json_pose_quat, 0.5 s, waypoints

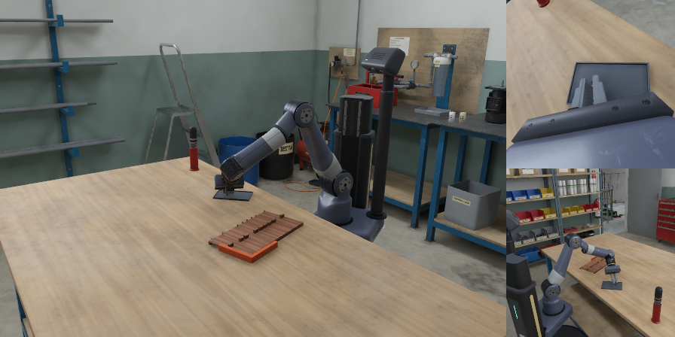R 342 -365 28, -60 -48 -64, -61 79 -1, 11. Base. Camera 1806 550 660, -84 -46 -30, -48 88 0
{"arm": {"position": [0.342, -0.365, 0.028], "rotation": [0.400, 0.292, -0.857, 0.141], "gripper": 0.011}, "base": [0.000, 0.000, 0.000]}

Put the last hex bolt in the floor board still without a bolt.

{"arm": {"position": [0.342, -0.364, 0.022], "rotation": [0.399, 0.296, -0.857, 0.134]}}
